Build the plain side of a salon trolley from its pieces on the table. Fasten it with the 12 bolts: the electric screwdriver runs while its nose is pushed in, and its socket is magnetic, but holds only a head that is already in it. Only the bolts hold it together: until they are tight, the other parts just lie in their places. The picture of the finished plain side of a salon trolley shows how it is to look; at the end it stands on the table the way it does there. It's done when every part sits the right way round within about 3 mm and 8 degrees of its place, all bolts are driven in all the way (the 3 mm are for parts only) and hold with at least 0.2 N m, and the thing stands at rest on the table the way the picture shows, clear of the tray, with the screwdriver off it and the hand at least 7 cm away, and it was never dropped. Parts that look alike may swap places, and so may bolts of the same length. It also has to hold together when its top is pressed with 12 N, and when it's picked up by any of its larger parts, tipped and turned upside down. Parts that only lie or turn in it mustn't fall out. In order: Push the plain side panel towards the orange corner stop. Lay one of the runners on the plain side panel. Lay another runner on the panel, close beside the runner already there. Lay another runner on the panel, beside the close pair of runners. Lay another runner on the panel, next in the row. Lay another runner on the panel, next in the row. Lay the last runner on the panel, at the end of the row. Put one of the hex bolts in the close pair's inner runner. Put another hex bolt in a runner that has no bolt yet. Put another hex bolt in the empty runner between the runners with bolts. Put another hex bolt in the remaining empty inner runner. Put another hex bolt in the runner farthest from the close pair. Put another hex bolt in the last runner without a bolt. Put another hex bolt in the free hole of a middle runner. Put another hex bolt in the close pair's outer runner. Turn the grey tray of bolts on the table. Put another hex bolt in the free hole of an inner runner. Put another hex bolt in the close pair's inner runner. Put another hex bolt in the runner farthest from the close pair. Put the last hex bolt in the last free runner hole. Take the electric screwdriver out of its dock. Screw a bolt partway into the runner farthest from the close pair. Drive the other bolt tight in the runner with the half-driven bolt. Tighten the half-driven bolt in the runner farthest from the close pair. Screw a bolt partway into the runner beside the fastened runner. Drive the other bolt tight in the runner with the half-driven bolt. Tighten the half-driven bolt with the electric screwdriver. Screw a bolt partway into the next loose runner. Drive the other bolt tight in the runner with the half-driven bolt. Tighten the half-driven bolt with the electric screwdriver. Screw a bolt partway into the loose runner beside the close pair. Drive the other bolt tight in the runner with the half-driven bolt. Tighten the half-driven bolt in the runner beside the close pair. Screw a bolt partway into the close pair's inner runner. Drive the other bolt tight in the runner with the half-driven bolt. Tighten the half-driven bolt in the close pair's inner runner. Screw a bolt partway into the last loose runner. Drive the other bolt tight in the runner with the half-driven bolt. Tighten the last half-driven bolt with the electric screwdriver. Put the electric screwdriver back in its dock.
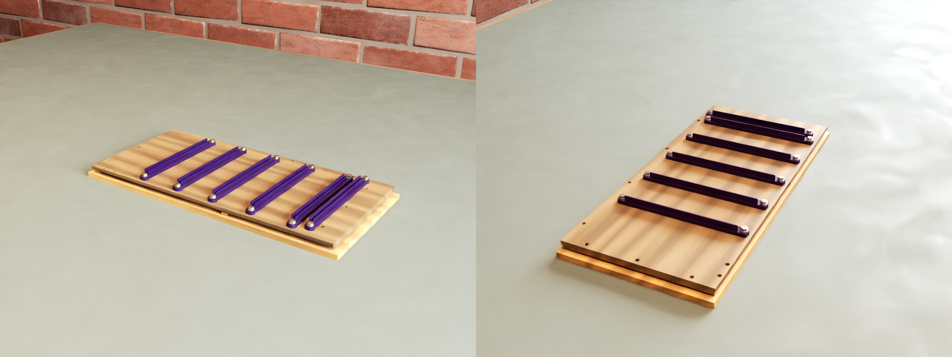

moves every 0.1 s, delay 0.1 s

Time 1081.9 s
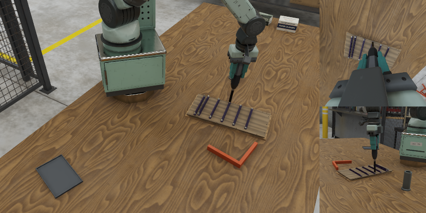C539 R573659490499599510600500505030e513547470

R499501507494500500500
R500501507494500500500
hold
hold
